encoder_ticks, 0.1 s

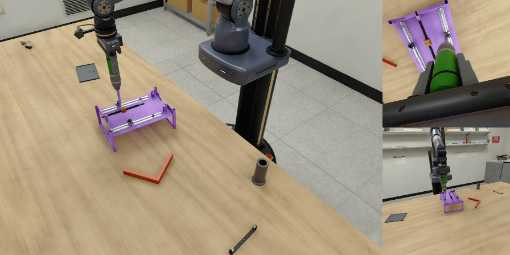R joints 8 44 74 0 62 0, 566 -66 260, -1 0 -100, -13 -99 0, 37. Torso joints 590. Base. Camera 931 858 842, -45 -59 -67, -79 61 1
2134,2546,2895,2050,2758,2043,37,590,0,0,2048

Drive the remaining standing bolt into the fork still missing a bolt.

2134,2548,2898,2049,2752,2044,0,589,0,0,2048
